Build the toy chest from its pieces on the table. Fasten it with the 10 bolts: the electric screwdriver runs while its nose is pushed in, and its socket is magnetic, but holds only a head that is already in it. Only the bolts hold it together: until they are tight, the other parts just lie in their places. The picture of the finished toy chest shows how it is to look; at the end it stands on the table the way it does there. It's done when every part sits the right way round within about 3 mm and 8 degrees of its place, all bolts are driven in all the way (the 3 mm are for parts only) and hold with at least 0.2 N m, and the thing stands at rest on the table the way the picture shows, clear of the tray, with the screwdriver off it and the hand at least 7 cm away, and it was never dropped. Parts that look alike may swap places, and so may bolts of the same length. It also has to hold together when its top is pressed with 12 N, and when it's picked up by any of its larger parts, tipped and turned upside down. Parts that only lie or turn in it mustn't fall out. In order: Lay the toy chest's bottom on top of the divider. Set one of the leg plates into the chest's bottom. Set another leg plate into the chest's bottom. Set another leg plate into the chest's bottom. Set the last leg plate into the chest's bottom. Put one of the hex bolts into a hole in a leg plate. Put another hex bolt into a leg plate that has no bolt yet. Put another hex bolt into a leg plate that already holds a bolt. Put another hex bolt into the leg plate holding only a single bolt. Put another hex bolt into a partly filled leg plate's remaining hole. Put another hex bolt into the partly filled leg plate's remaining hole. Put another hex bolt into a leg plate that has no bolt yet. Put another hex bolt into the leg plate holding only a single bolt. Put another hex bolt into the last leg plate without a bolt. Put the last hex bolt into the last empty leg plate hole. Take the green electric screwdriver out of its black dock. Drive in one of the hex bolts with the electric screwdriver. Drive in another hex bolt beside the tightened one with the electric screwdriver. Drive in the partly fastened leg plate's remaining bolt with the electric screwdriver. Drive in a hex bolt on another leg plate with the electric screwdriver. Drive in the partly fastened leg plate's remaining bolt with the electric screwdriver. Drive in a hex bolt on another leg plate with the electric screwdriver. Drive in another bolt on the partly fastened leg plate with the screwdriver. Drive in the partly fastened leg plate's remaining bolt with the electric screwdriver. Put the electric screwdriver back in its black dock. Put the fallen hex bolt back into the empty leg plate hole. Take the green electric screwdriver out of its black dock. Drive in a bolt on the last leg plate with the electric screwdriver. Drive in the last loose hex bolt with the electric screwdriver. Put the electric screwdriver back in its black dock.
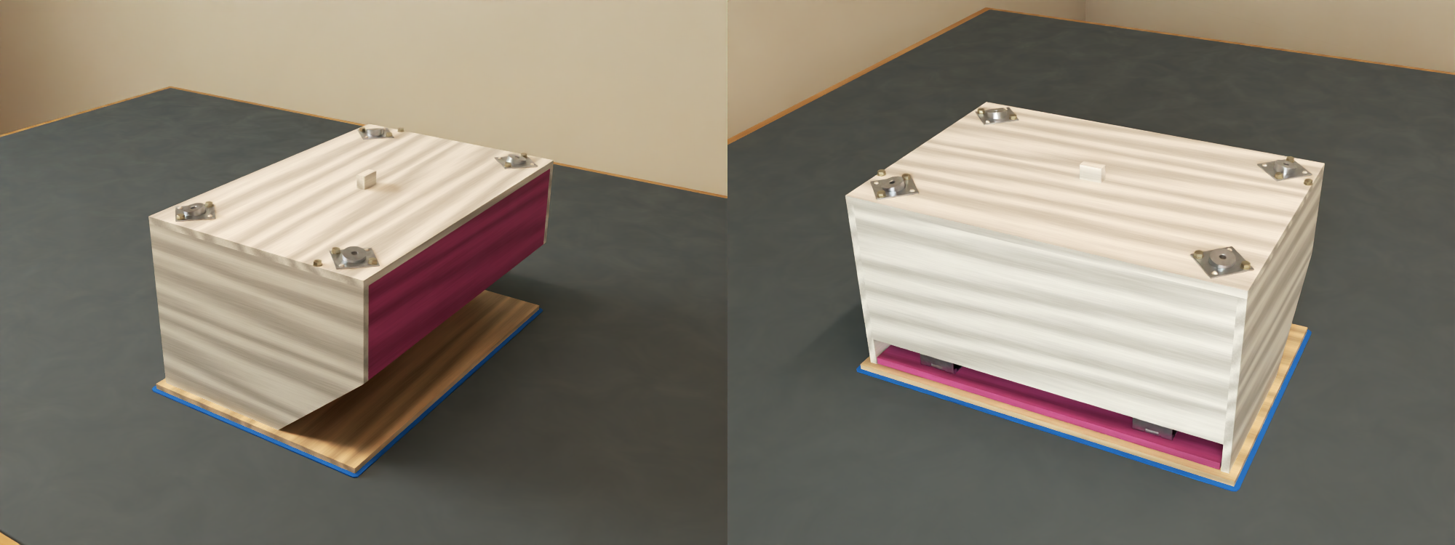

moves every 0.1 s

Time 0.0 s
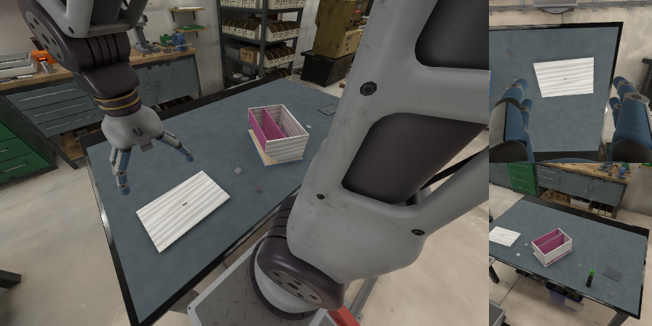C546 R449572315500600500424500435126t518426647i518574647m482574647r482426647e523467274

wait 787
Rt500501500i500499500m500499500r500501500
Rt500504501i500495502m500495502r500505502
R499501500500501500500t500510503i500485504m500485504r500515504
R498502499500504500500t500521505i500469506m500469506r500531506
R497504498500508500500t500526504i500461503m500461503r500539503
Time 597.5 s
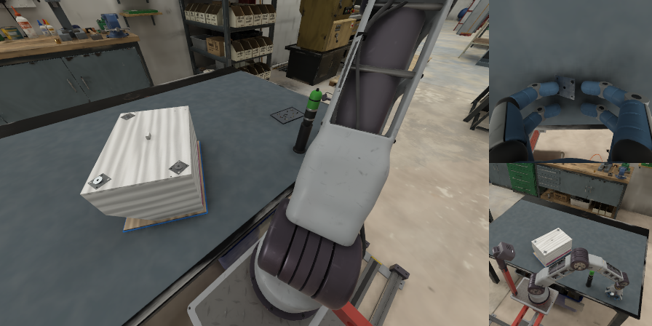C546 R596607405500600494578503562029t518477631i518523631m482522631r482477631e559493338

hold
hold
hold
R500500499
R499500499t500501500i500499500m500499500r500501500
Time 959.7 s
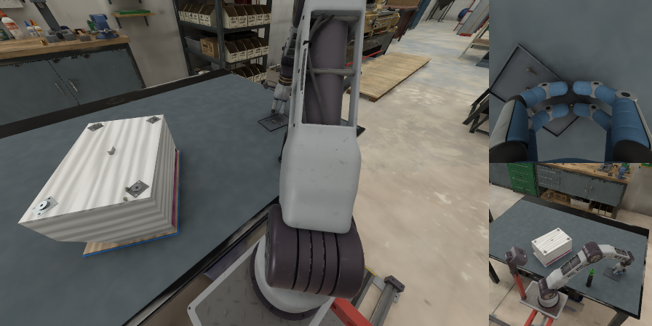C546 R540608435489599503527500596006t518489631i518511631m482511630r482489630e536502350

R500505502500503500500
R500503501
R500503500
hold
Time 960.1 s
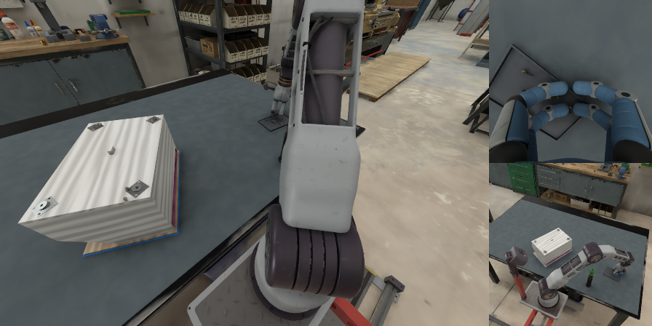C546 R540609435489599503528500596006t518489631i518511631m482511630r482489630e536502351

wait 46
Ri500499500
Rt500504500i500496500m500496500r500504500
Rt500505500i500495500m500495500r500505500
Ri500495500m500495500
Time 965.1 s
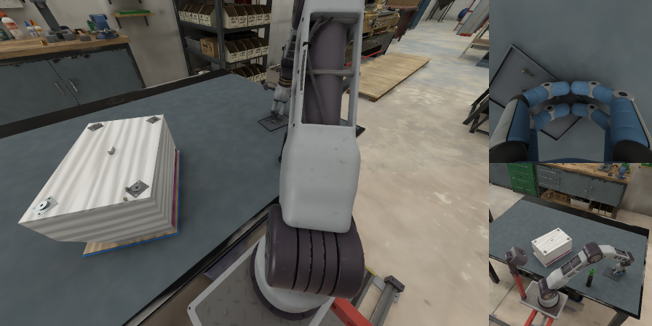C546 R540609435489599503528500596000t518493631i518508631m482509631r482491631e536502351

Rt500499499i500499499m500499499r500501499
Rt500499499i500499498m500498498r500502498
hold
Rm500498499
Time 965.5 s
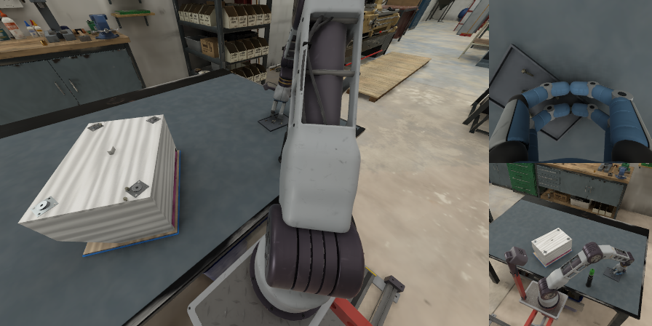C546 R540609435489599503528500596000t518492630i518507630m482509630r482491631e536502351

hold
hold
hold
hold
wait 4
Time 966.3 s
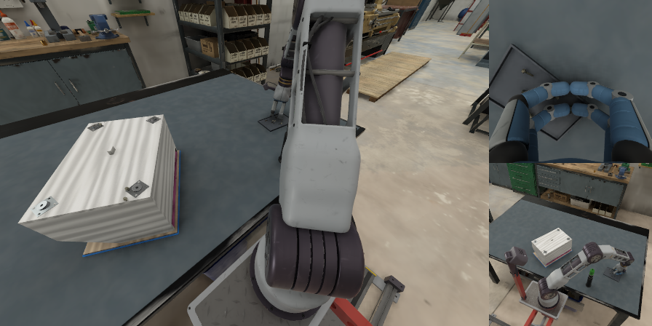C546 R540609435489599503528500596000t518492630i518507630m482509630r482491630e536502351

R500499500
R500498500
R500496500
R500494499
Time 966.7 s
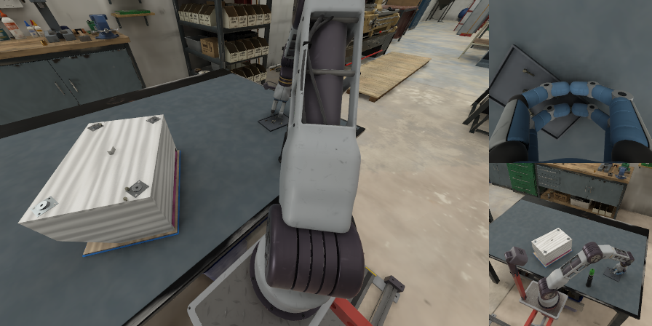C546 R540608435489599503528500596000t518492630i518507630m482509631r482491630e536502351

R500493499
R500494500
R500495501
hold
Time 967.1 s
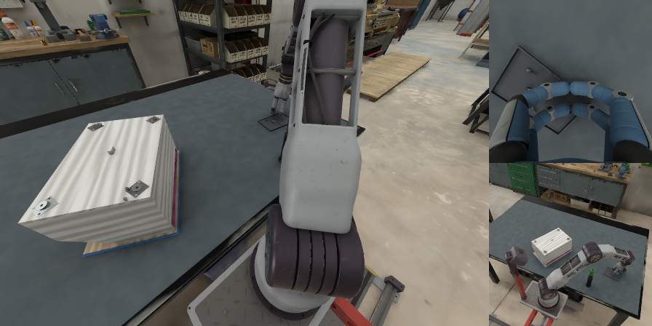C546 R540606435489599503528500596000t518492630i518507630m482509631r482491630e536501350

hold
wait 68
R500499500t500501499i500498499m500497498r500503498
R498496499m500496498r500504498
R495492497500499502500
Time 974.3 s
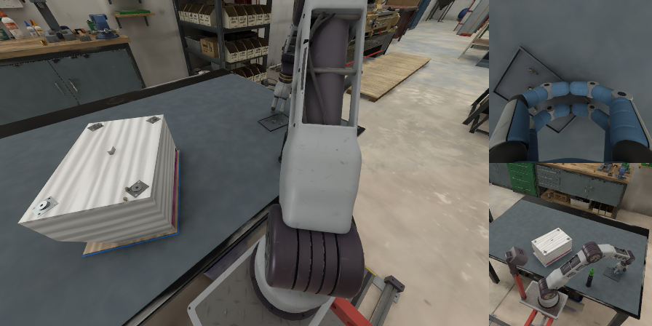C546 R539605435489599503528500596000t518493629i518507629m482509630r482491630e536501349

R489487493499497504500t500501500
R481482488498495507500
R471477483497493510500
R464475479496492512500
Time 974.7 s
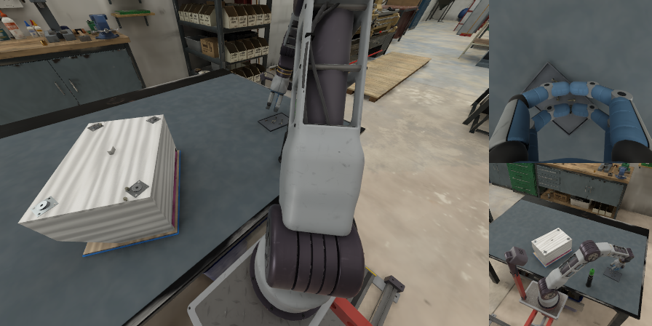C546 R530597430479598499520505598000t518493630i518506629m482509630r482491630e535497346

R459475477496491513500
R457477477496491514500
R457478477496491513500
R457479477496492513500
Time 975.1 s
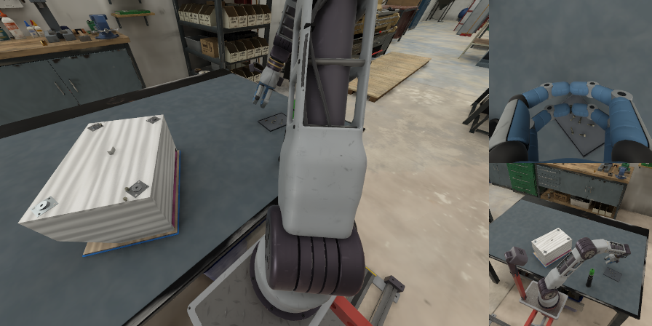C546 R513588420463592491506512599000t518493630i518506629m482509630r482491630e531492340

R455481477496492513500
R456481477496492513500
R456482477496491512500
R457481477497492512500
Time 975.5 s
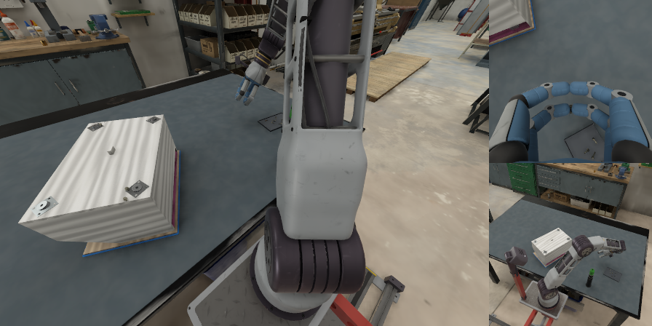C546 R495580410450584481492517598000t518493630i518506629m482509630r482491630e527489336

R456483477496492512500
R456483476496492512500
R457484476496492512500
R457484474497492512500
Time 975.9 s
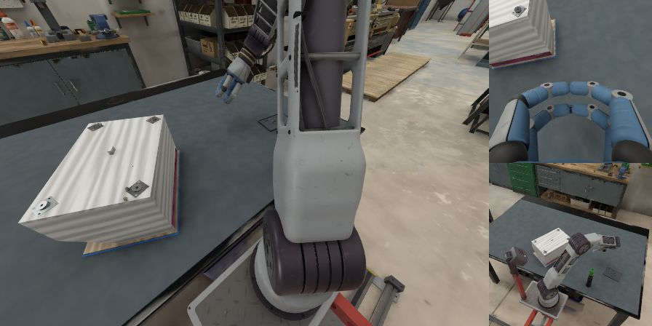C546 R477573400439574471479520596000t518493630i518506629m482509630r482491630e523487333

R458487475497492512500
R457486476497492512500
R458487477496492512500
R458486477496492512500
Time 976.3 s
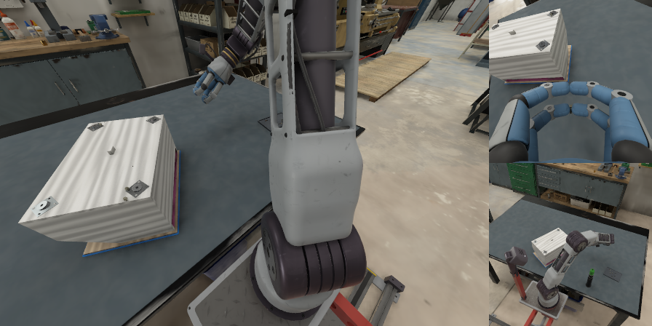C546 R460567390432563461465519592000t518493630i518506629m482509630r482491630e517486331

R458487477496492512500
R457487476497492512500
R456488477497493512500
R456489477496492512500
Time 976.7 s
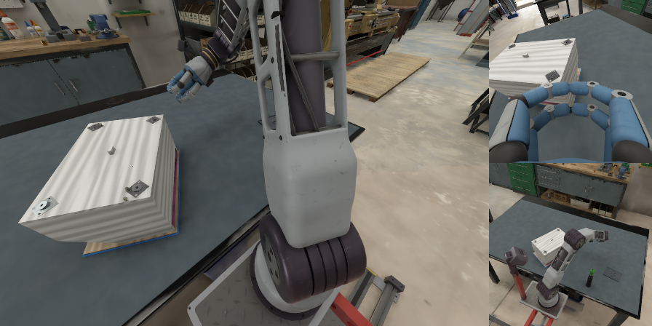C546 R442561380428549451453516586000t518493630i518506629m482509630r482491630e511487330

R456491477496492512500
R457491476496492512500
R457490475497492512500
R457491476496492513500
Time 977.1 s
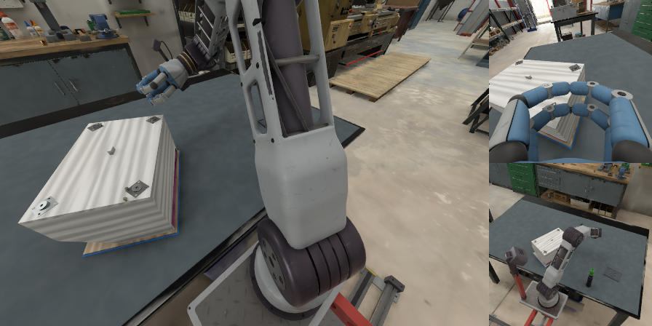C546 R424557370428535440440512579000t518493630i518506629m482509630r482491630e503489331

R457492477496492513500
R457493478496492513500
R458493478497491513500
R460495480496492513500
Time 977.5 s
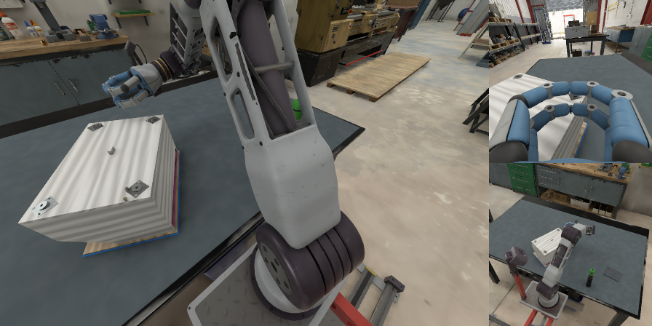C546 R407554360431519430430504571000t518493630i518506629m482509630r482491630e494494333

R463499483496492512500
R469503486497494510500
R477505489498496507500
R486504492499498504500
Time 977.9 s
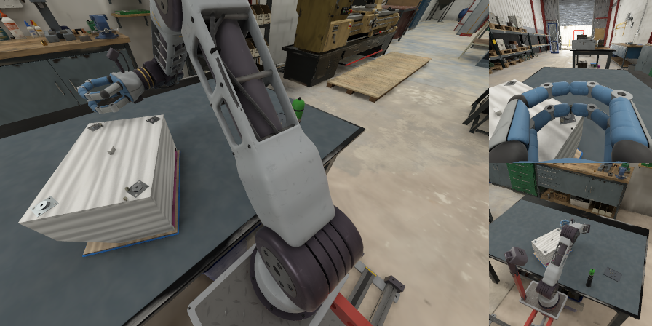C546 R396554355435508425424498565000t518493630i518506629m482509630r482491630e484500336

R493505496499499502500
R497502498
hold
R500500500
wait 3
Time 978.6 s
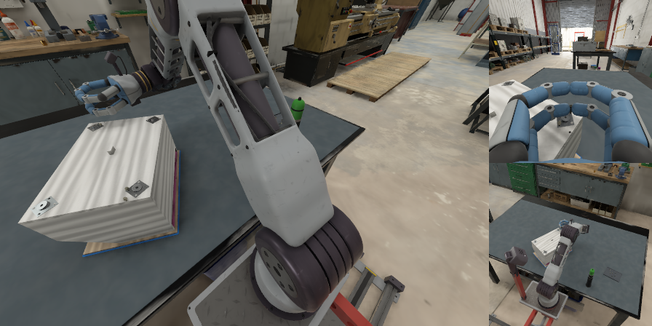C546 R395555354435507424424497565000t518493630i518506629m482509630r482491630e483501336

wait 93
R500501501
R501502501
R503505502501500499500
R504507503501500498500
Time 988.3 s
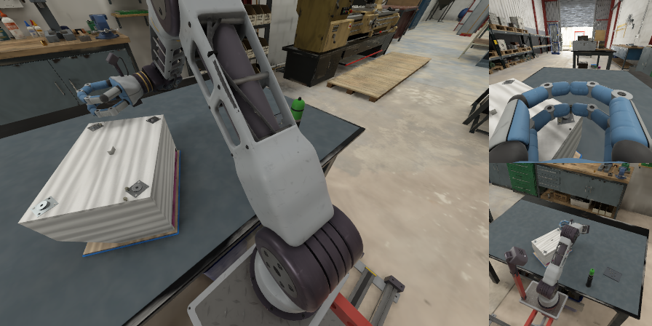C546 R396557355435508424424498565000t518493630i518506629m482509630r482491630e483502337

R504509505501500498500
R503510505500500498500
R503509503500500498500
R502507501
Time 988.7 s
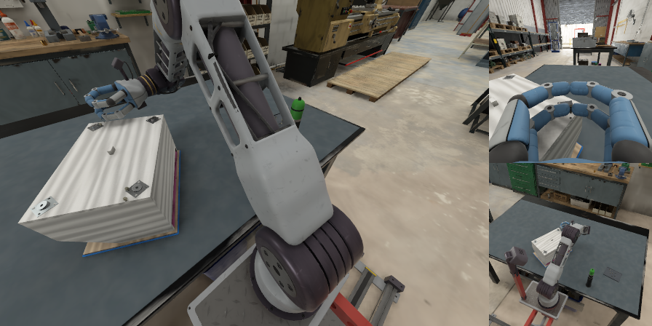C546 R397560356436510424424500565000t518493630i518506629m482509630r482491630e483503338

R501504500
R500503500
hold
R500501500
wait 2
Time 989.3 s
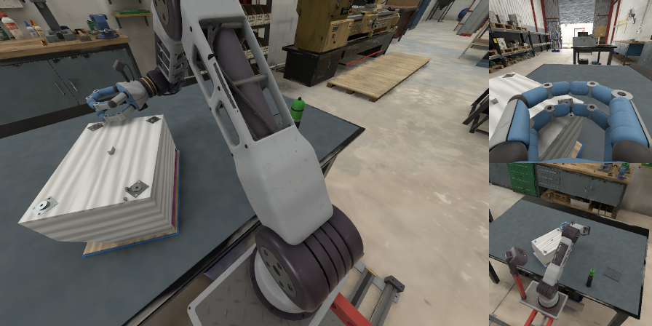C546 R397561356436510424424500565000t518493630i518506629m482509630r482491630e483503339

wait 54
R500501501
R500501501499500499500
hold
hold
R500501500
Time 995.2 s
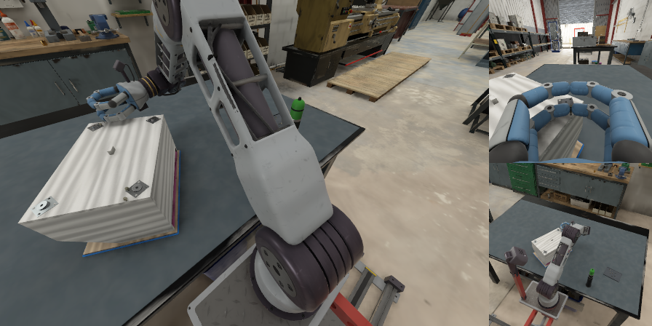C546 R397562356436510424424501565000t518493630i518506629m482509630r482491630e482504339

hold
hold
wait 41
R500502500
R500505500
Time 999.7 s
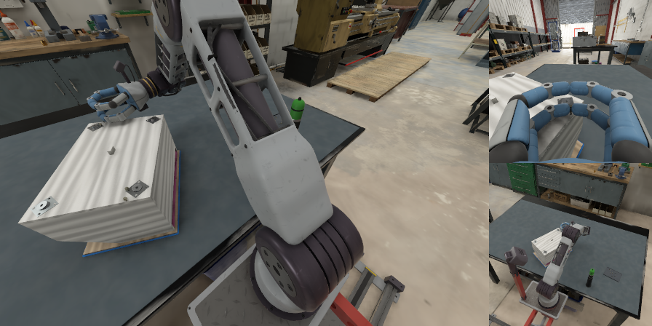C546 R397562356436510424424501565000t518493630i518506629m482509630r482491630e482504339

R500506500e500506500
R500503500
hold
hold
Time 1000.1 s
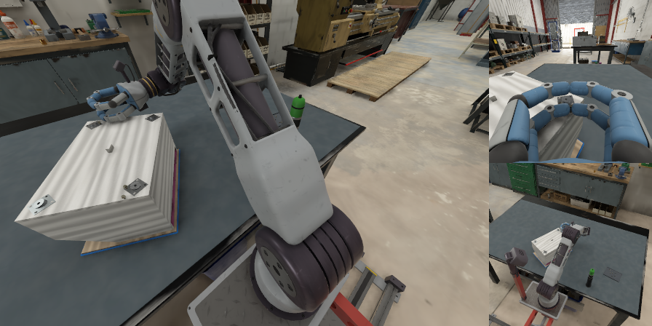C545 R397560356435510424424501565000t518493630i518506629m482509630r482491630e482502338

hold
hold
hold
hold
